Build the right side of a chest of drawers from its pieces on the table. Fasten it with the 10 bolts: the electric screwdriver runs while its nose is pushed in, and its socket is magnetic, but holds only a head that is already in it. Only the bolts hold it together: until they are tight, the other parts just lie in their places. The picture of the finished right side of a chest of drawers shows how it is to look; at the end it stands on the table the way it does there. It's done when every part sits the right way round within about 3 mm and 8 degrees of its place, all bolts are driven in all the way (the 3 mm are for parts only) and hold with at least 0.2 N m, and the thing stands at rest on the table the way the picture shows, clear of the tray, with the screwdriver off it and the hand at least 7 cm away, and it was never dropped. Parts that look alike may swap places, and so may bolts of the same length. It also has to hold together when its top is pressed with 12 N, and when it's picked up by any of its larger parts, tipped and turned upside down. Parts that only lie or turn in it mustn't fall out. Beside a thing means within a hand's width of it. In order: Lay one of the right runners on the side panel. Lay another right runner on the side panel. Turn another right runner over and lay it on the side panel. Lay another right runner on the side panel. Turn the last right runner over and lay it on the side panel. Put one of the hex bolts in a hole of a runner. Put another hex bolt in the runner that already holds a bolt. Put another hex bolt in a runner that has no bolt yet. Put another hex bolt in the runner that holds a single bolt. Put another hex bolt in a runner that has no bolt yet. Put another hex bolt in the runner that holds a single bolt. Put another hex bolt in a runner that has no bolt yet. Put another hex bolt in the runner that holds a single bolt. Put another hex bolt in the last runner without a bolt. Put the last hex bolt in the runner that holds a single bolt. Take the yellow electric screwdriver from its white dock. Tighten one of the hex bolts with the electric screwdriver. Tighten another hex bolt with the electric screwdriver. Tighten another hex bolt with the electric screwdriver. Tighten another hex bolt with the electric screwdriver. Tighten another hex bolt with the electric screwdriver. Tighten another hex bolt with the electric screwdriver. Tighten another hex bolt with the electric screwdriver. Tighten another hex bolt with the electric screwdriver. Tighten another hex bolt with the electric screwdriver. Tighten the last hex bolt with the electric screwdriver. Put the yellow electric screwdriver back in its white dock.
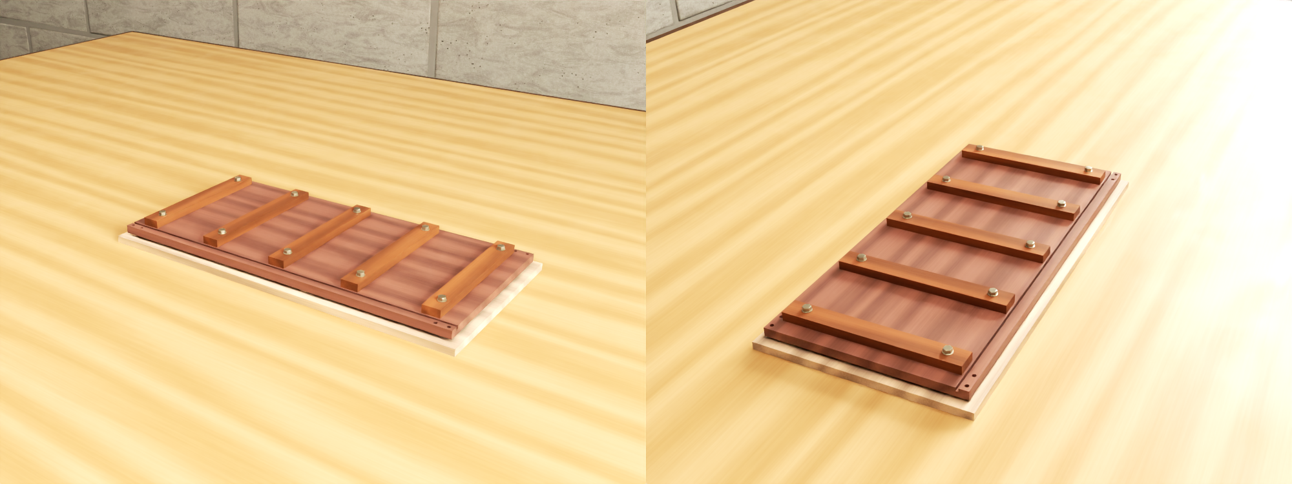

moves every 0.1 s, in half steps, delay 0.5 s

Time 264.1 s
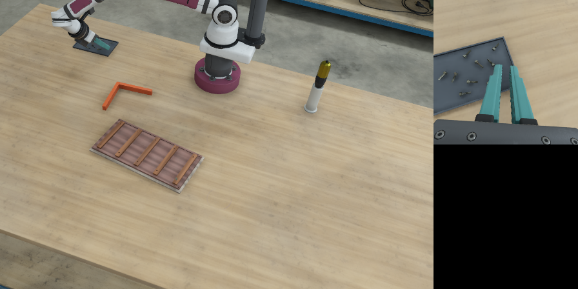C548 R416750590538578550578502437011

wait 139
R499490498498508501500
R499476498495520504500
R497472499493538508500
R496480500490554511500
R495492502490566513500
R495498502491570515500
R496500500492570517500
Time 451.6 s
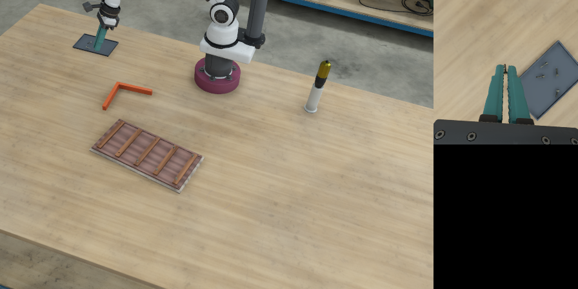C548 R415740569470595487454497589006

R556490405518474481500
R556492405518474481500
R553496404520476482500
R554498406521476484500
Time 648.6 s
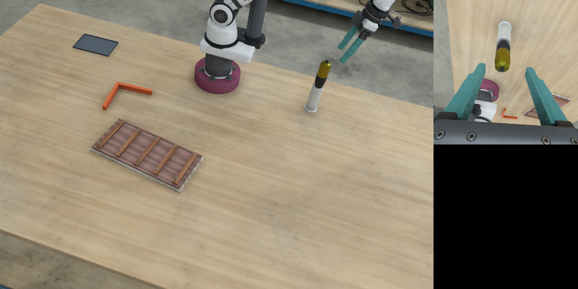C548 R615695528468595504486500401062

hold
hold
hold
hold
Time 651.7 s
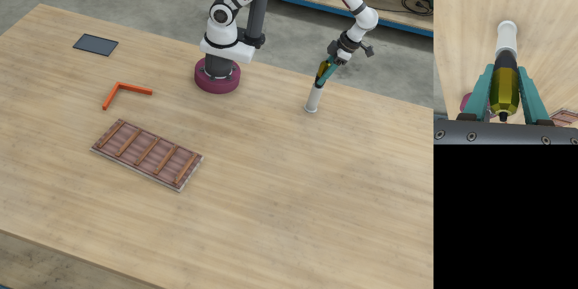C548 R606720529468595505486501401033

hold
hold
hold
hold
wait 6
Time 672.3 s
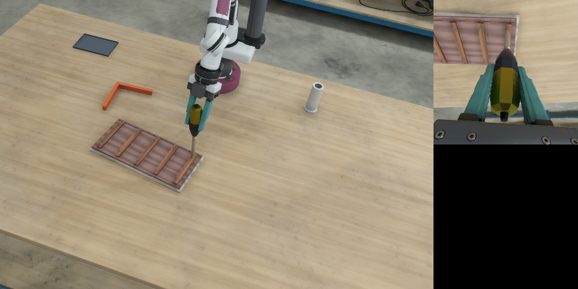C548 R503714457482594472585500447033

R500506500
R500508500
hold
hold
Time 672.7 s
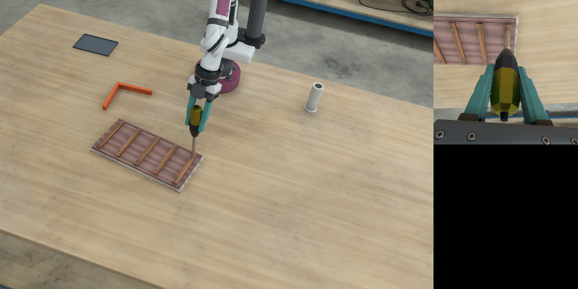C548 R503715457482594472585500447033

hold
R500508500
hold
hold
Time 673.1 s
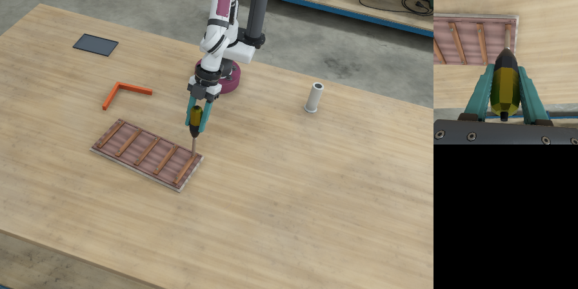C548 R503715457482594472585500447033

R498508501
hold
hold
hold
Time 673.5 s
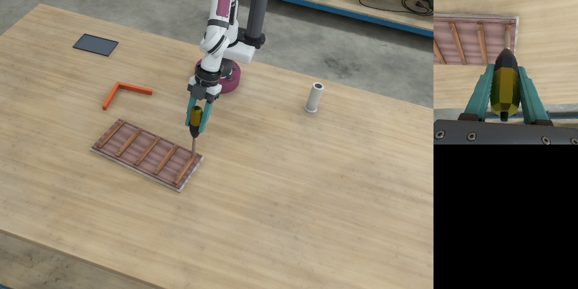C548 R503715457482595473585501447033

R500508500
hold
hold
hold
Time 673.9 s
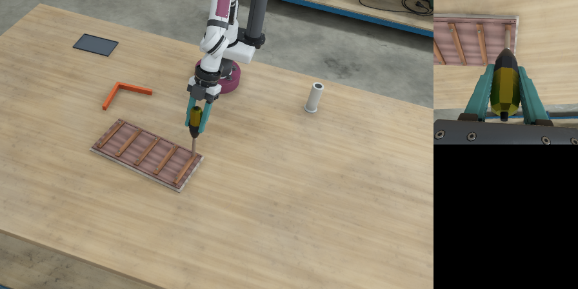C548 R503715457483595472585500447033

R500508500
hold
hold
hold
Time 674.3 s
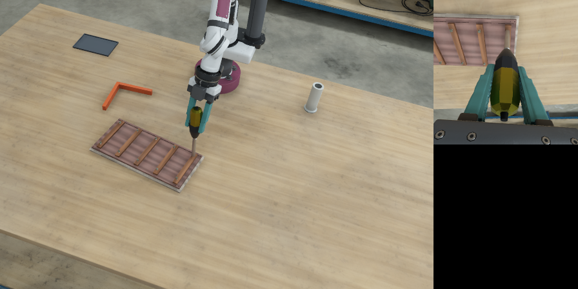C548 R503716457482595473585500447033

hold
R498508501
hold
hold
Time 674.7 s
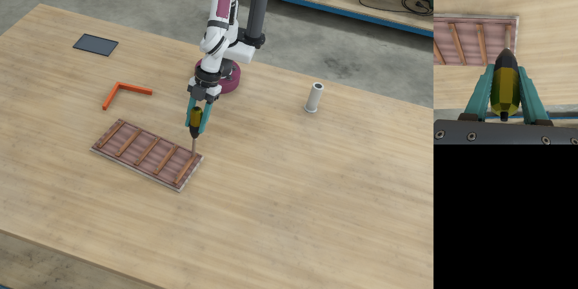C548 R503716457482595473585501447033

R500508500
hold
hold
hold
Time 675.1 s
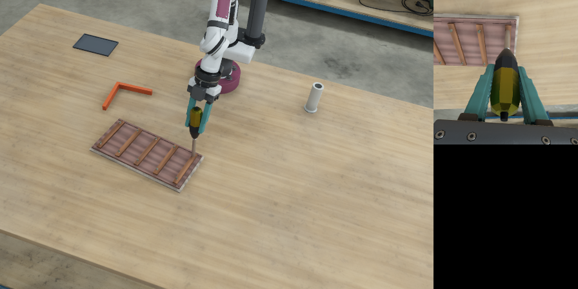C548 R503716457483595472585500447033

hold
hold
hold
R500508500
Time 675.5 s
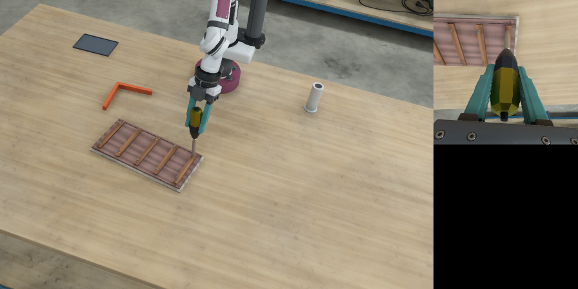C548 R503716457482595472585500447033

hold
hold
hold
hold
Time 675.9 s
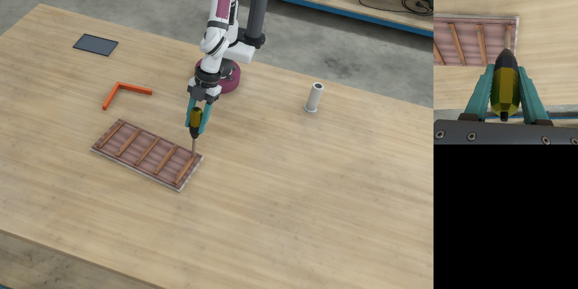C548 R503716457482595472585500447033

hold
hold
hold
hold
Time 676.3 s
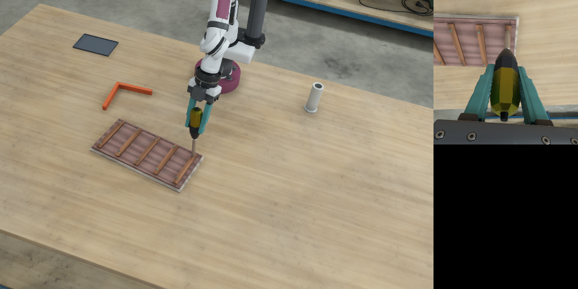C548 R503716457482595473585500447033

hold
R498508501
hold
hold
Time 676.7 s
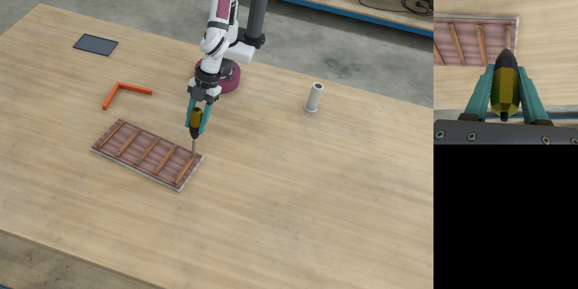C548 R503716457482595473585501447033

R500506500
hold
hold
hold
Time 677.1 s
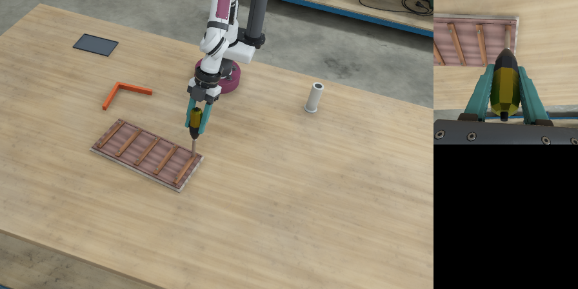C548 R503717457483595472585500447033

hold
hold
hold
hold
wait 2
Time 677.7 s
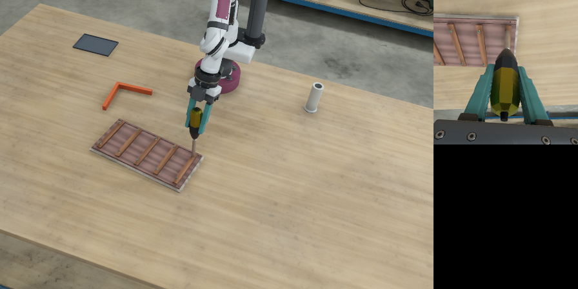C548 R503717457482595473585500447033

hold
hold
hold
hold
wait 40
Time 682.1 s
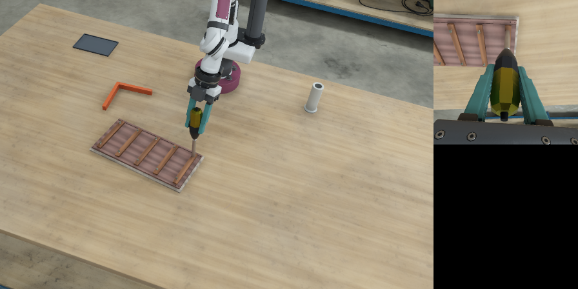C548 R503717457482595473585500447033

R500504500
R500500500
R500498500
R500498500
R495500502499500498500
R490500507496500495500
R483502512493500490500
R478502514493502485500
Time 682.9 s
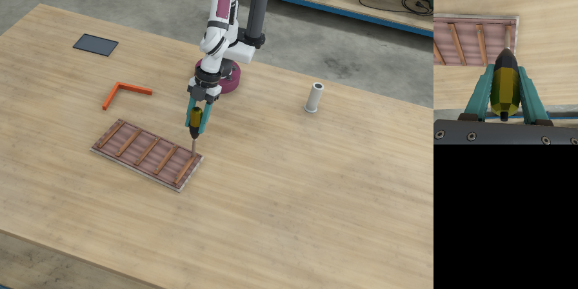C548 R503716457482595473585500447033

R475504518493502484500
R473508519492500482500
R471508519491500480500
R473510519491500480500
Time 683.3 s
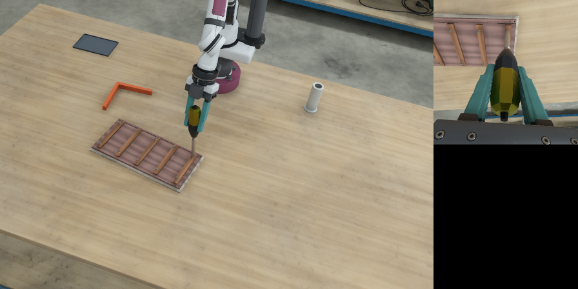C548 R502716458487594469585494448033

R477510517492500482500
R482510513493500485500
R487508510497500488500
R492506506499500494500
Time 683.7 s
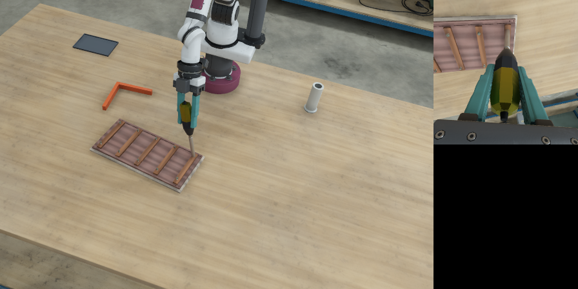C548 R496717462505591459582473449033

R495500504501500497500
R497494503
R497490503
R496486502
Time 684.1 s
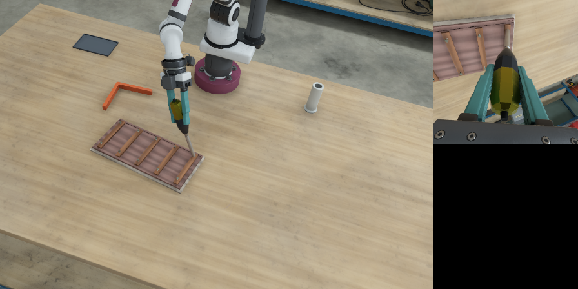C548 R493718463514587453578461451033

R492480501502500504500
R490476502504500509500
R487476501513500518500
R486476498519500529500
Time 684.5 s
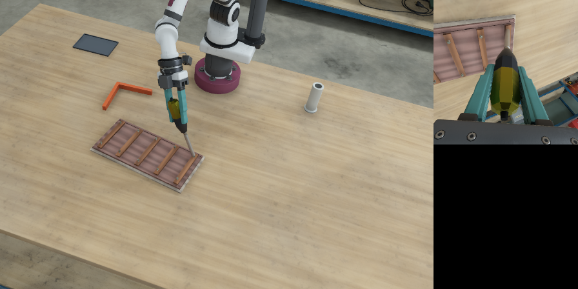C548 R492717464515587454578460451033

R485478496520500535500
R486484493518500536500
R489492494515500528500
R494500496510500522500
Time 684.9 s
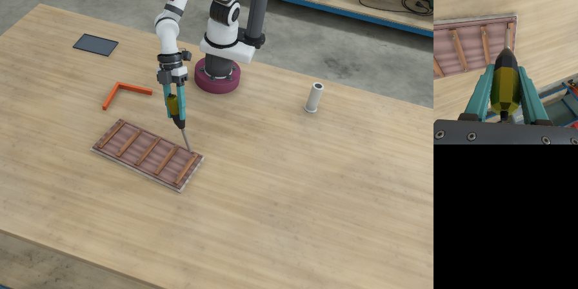C548 R490713465509590458580468449033

R497504499
R500500500502500504500
hold
hold
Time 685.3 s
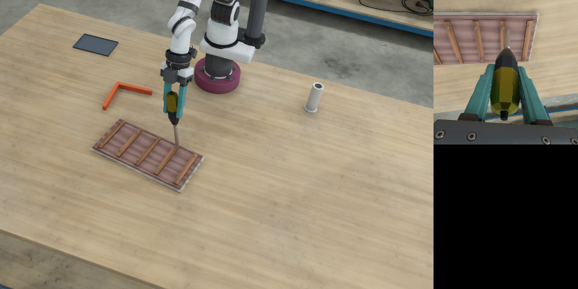C548 R487710464487595471585495447033

hold
hold
hold
hold
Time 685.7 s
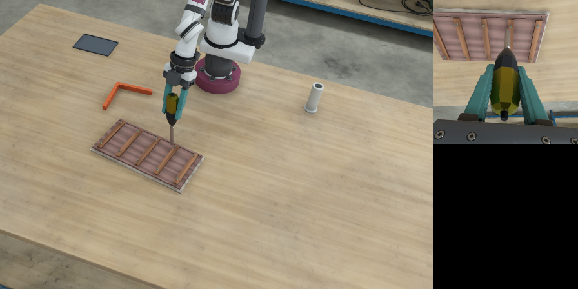C548 R487710464482595473585501447033

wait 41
R503500501
R512502501
R517504503
hold
R503502501
R500504500
R500506500
R501506502
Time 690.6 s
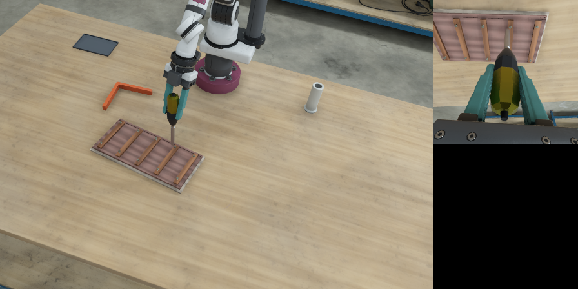C548 R488711464482595473585501447033

R501506502
R500506500
R500506500
R500508500
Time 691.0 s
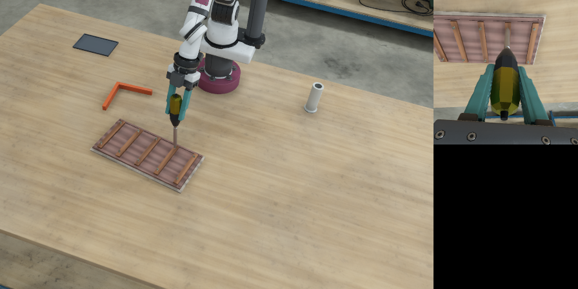C548 R489712464482595473585500447033

hold
hold
R501504502500500500500
hold
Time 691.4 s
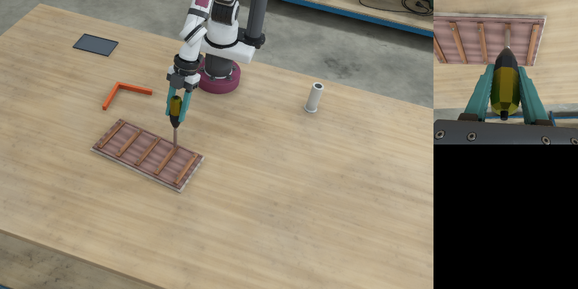C548 R489713464482595473585501447033

R500506500
R500506500
hold
hold
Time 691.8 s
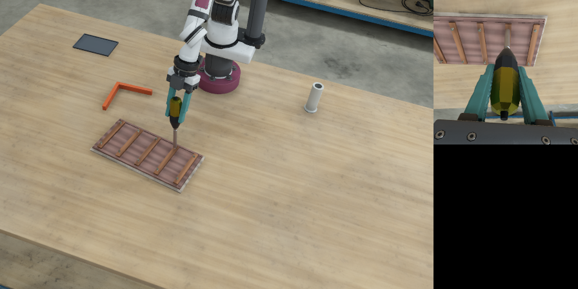C548 R489714464482594473585501447033

R500506500
hold
hold
R500506500
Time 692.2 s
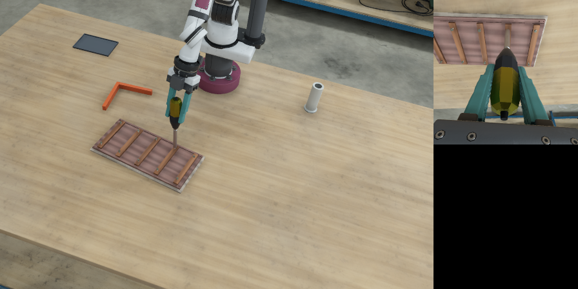C548 R489714464482594472585501447033

hold
hold
hold
R500506500
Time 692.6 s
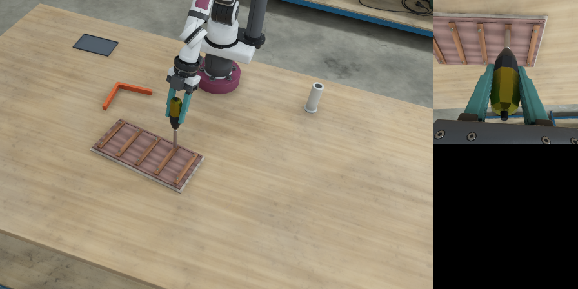C548 R489715464482594472585501447033

hold
hold
hold
R501506502
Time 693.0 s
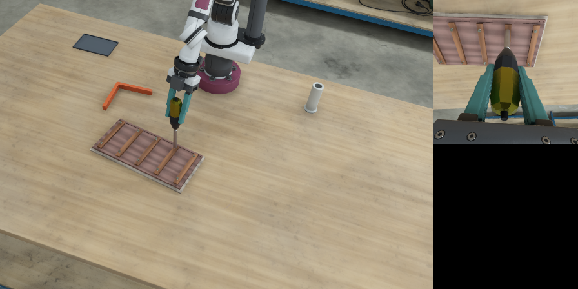C548 R489715464482594473585501447033

hold
R500506500
hold
hold
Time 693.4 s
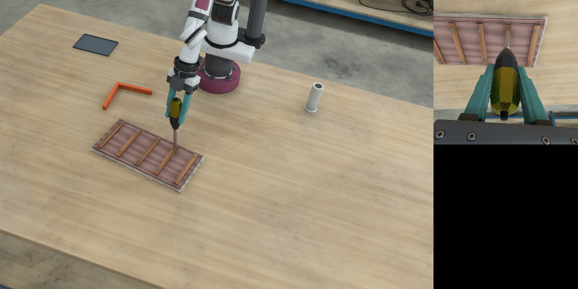C548 R489715464482594473585501447033

hold
hold
R500506500
hold
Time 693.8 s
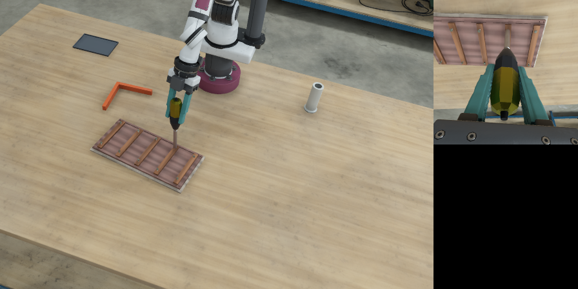C548 R489715464482594473585501447033

R500506500
hold
R501506502
hold
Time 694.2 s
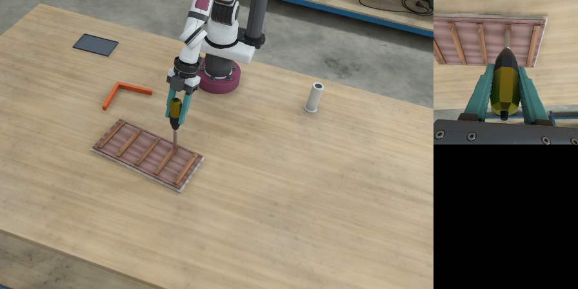C548 R489715464482594472585501447033

R500506500
hold
hold
R501506502
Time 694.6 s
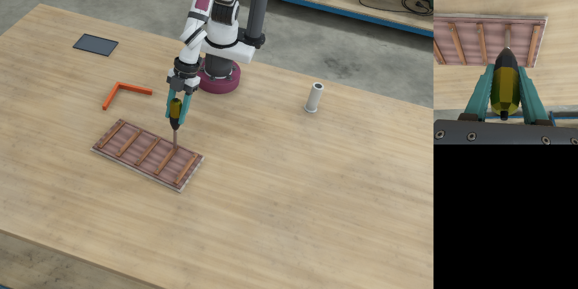C548 R489716464482594472585501447033

hold
R500506500
R500508500
hold
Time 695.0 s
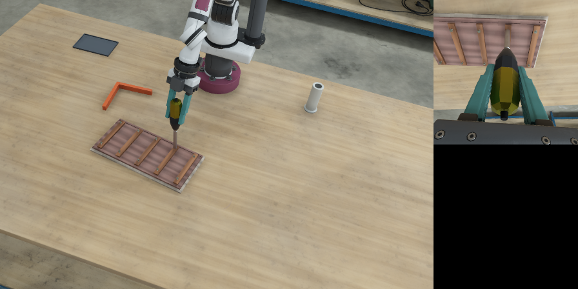C548 R489716464482594473585501447033

hold
hold
hold
hold
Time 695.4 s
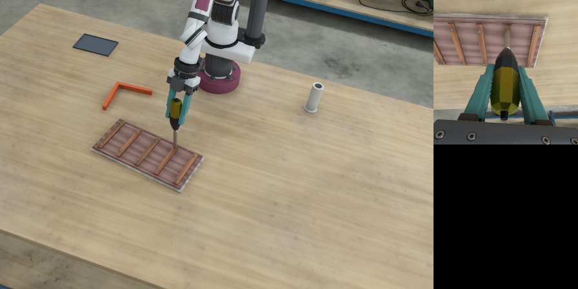C548 R489716464482594473585501447033

hold
hold
R500508500
hold
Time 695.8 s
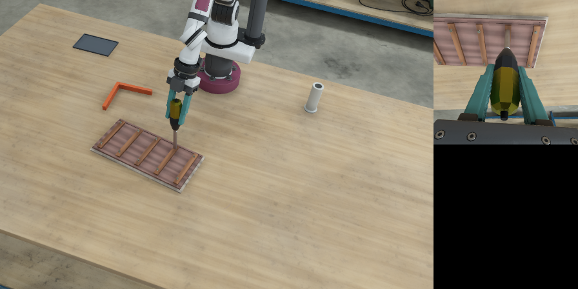C548 R489716464482594472585501447033

hold
hold
hold
hold
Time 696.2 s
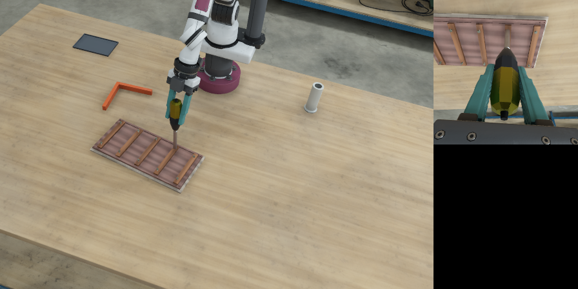C548 R489716464482594472585501447034

hold
hold
hold
hold
